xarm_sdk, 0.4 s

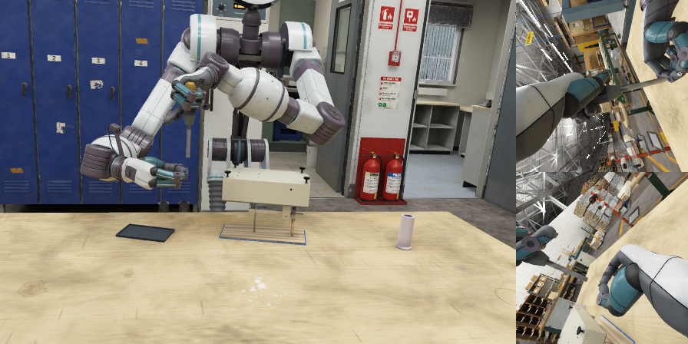R 759 -250 223, -18 98 -6, 98 17 -14, 0, tips 24 49 133, 28 65 135, 9 55 83. L 820 -219 402, 87 34 -35, -40 91 -10, 0, tips 85 -117 98, 31 -43 85, 7 -45 73. Base. Camera 1963 -282 532, -95 18 -24, 17 98 6
right.set_servo_cartesian([759.5, -250.1, 223.3, -113.5, -81.3, 33.5])
right.set_gripper_position(0)
right.move_thumb(24.3, 49.4, 132.9)
right.move_index(27.8, 65.2, 135.2)
right.move_middle(9.0, 55.1, 82.7)
left.set_servo_cartesian([820.1, -219.3, 402.0, -164.0, 68.4, -141.2])
left.set_gripper_position(0)
left.move_thumb(84.8, -117.3, 97.7)
left.move_index(31.1, -42.8, 84.8)
left.move_middle(7.2, -44.7, 73.5)
base.move(0.0, 0.0, 0.0)

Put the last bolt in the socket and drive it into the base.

right.set_servo_cartesian([761.6, -247.1, 228.8, -97.2, -81.9, 16.0])
right.move_thumb(24.4, 51.7, 131.3)
right.move_index(28.6, 62.0, 133.6)
right.move_middle(9.0, 54.3, 83.0)
left.set_servo_cartesian([819.4, -219.6, 402.8, -164.1, 68.1, -141.3])
left.move_thumb(83.6, -117.1, 99.1)
left.move_index(31.3, -43.1, 79.9)
left.move_middle(7.3, -48.1, 68.6)
base.move(0.2, 0.0, 0.0)
